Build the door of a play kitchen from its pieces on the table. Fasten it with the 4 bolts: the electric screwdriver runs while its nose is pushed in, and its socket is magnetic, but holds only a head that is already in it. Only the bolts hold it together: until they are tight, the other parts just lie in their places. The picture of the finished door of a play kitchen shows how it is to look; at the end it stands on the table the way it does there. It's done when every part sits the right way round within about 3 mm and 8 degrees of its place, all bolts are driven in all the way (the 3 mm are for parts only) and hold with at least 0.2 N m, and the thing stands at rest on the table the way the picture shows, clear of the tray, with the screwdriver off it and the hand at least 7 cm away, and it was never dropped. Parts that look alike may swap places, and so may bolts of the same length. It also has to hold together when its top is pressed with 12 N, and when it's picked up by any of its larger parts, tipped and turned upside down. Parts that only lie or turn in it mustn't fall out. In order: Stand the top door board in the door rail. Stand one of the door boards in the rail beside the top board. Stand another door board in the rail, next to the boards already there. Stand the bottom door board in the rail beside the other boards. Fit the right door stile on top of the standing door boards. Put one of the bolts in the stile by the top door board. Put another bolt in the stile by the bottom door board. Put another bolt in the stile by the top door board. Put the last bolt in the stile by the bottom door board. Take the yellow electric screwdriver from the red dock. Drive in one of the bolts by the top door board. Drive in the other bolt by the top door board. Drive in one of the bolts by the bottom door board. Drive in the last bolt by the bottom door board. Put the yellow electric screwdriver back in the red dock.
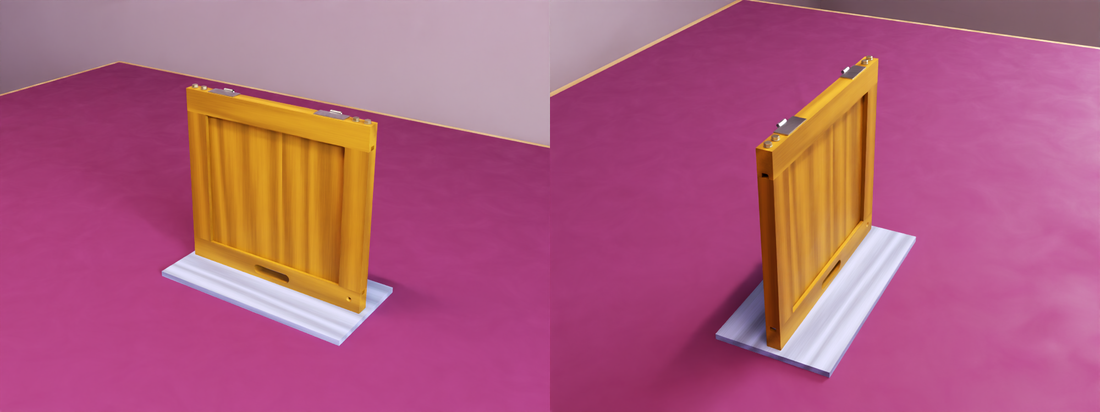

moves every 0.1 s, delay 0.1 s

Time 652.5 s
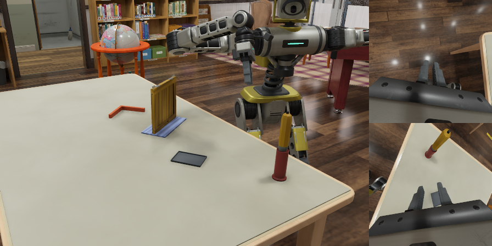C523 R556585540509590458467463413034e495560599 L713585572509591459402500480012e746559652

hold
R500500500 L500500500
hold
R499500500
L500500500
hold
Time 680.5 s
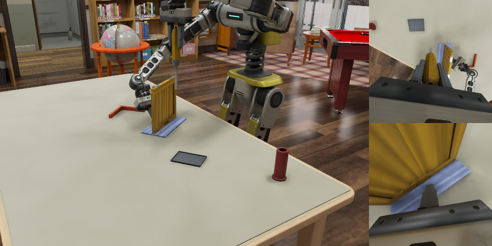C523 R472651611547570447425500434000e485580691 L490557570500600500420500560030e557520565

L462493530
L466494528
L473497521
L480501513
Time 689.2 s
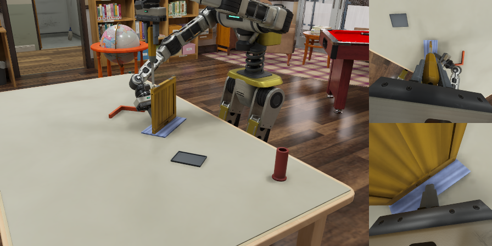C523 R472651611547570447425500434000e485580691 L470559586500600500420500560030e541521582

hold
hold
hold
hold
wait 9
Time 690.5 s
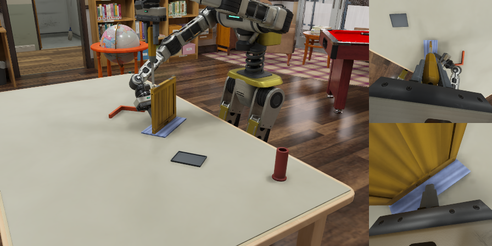C523 R472651611547570447425500434000e485580691 L470559586500600500420500560030e541521582

hold
hold
hold
hold
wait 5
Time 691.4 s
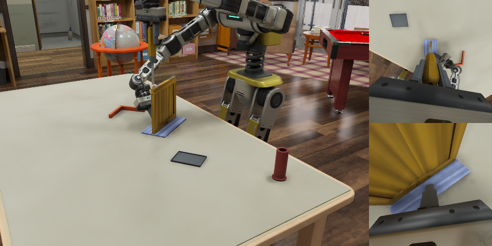C523 R472651611547570447425500434000e485580691 L470559586500600500420500560030e541521582

L498502499
L497505499
L498507500
L499506500
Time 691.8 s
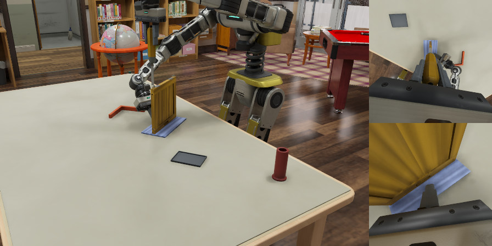C523 R472651611547570447425500434000e485580691 L470561586500600500420500560030e540522582

L500506499
L500506500
L499506500
hold
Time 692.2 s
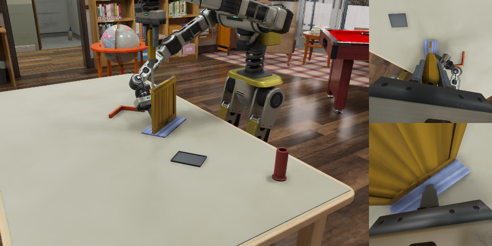C523 R472651611547570446425500434000e485580691 L470562586499600499420500560030e540522581

L499505499
L499505499
hold
L499506500
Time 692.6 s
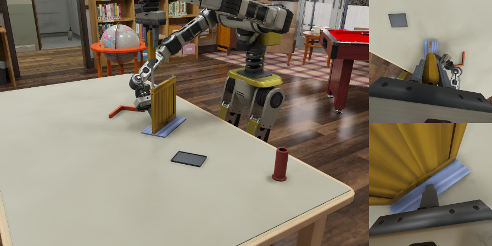C523 R472651611547570446425500434000e485580691 L470562586499600499420500560030e540523581

hold
L499506500
L499506499
hold
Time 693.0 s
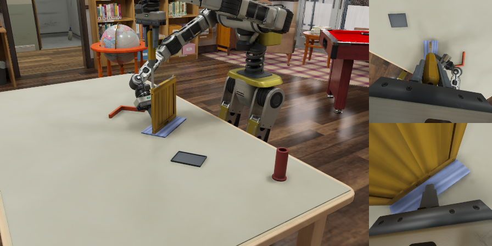C523 R472651611547570446425500434000e485580691 L470563586499600499420500560030e541523581

L499506499
L499507500
hold
hold
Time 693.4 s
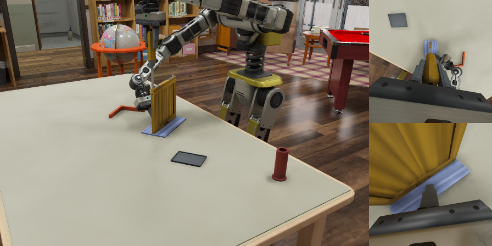C523 R472651611547570446425500434000e485580691 L470563586499600499420500560030e541523581

hold
L499506499
hold
hold
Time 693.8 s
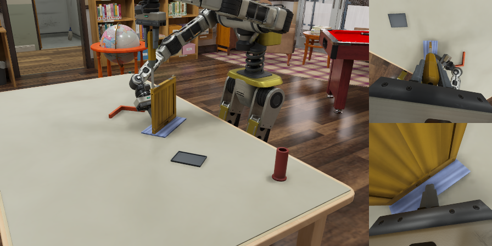C523 R472651611547570446425500434000e485580691 L470563586499600499420500560030e541523581

L499507499
hold
L499506499
hold
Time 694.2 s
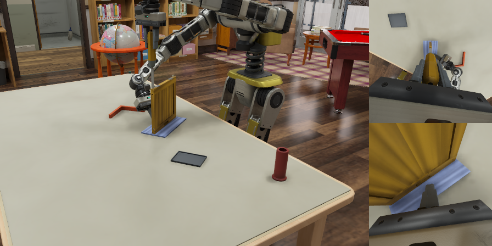C523 R472651611547570446425500434000e485580691 L470563586499600499420500560030e541523580

hold
hold
hold
L499506500
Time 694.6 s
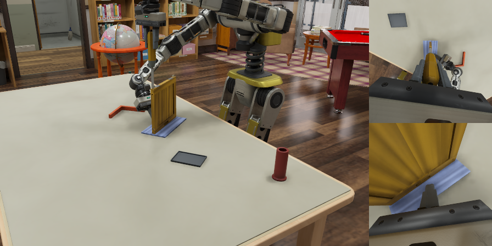C523 R472651611547570446425500434000e485580691 L470563586499600499420500560030e541523580

hold
L499507499
hold
L499506499
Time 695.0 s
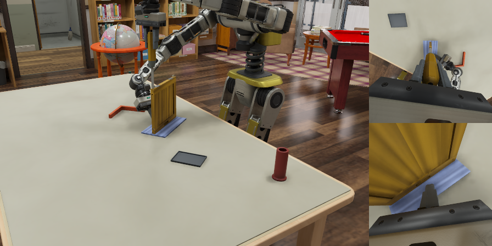C523 R472651611547570446425500434000e485580691 L470564586499600499420500560030e541524580

hold
hold
hold
L499506499
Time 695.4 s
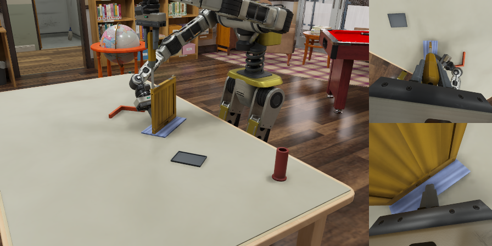C523 R472651611547570446425500434000e485580691 L470564586499600499420500560030e541524580

L499507499
hold
hold
hold
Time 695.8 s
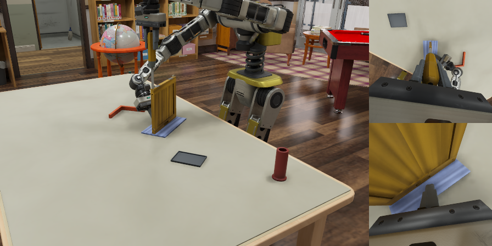C523 R472651611547570446425500434000e485580691 L470564586499600499420500560030e541524580

hold
hold
L499507500
hold
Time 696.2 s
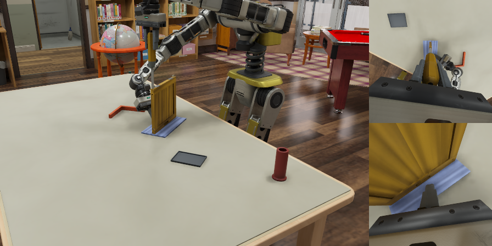C523 R472651611547570446425500434000e485580691 L470564586499600499420500560030e541524580

L499506499
hold
L499506499
hold
